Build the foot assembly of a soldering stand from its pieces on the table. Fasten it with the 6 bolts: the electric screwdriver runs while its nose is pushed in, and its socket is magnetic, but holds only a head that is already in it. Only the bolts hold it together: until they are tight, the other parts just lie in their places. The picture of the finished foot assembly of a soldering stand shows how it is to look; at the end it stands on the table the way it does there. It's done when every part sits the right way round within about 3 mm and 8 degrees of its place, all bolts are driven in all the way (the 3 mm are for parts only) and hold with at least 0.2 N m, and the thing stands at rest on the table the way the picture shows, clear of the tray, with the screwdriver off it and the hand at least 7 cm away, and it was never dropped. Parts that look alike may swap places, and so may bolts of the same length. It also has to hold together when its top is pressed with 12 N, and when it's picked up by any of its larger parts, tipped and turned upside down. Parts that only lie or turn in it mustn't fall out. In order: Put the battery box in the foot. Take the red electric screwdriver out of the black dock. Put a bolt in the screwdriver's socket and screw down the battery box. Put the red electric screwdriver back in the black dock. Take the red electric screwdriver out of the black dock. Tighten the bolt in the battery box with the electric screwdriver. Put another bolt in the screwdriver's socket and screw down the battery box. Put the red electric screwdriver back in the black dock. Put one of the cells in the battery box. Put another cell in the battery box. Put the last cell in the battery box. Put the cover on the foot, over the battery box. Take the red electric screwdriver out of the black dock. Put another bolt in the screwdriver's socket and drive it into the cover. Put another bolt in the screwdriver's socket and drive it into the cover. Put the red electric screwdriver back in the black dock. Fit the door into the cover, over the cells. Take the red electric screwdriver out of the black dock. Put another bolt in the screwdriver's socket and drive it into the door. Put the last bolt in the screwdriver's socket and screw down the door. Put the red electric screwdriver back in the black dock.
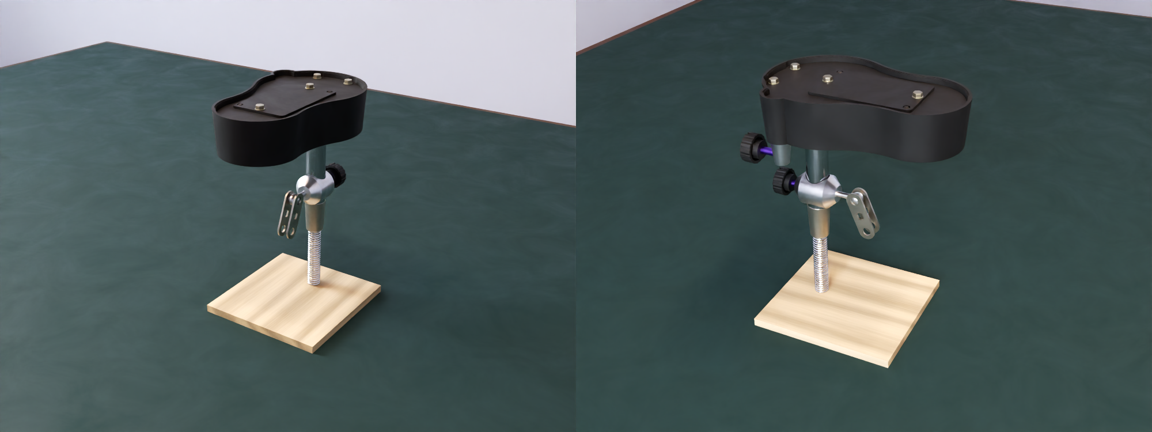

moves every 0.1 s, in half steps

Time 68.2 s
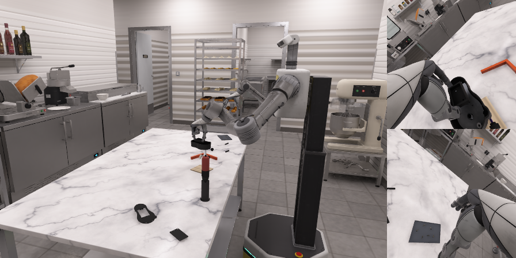C514 R582606827498600500402498521104t509490633i525612635m506613635r489613631e674604797 L509622648498600503581504442030t513482634i516420635m507452568r489453560e565584550

Lt499484498
Lt499484497
Lt499484497
Lt499484497
L503500497t498484497
L502502496t498484497
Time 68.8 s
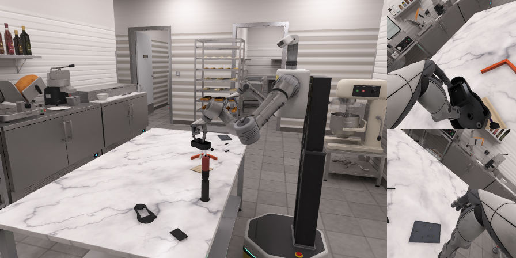C514 R582606827498600500402498521104t509490633i525612635m506613635r489613631e674604797 L509623647498600503581504442030t513483634i516420635m507452568r489453560e565584550

L500508496503502499500t498484497
L500514496t498484497
L500516496501502498500t498484497
L502516496501502498500t498484498
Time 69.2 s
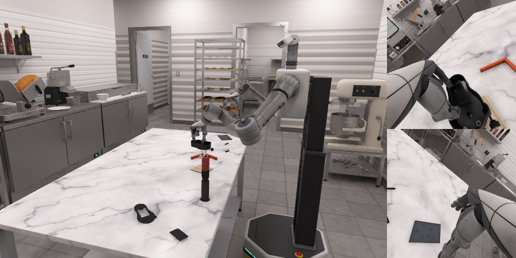C514 R582606827498600500402498521104t509490633i525612635m506613635r489613631e674604797 L509626647499600504580503441030t513483634i516420635m507452568r489453560e566585550

L501514498t498484498
L501510498t498484497
Lt498483497
L503500499t498483497
Lt498484497
Lt498484497
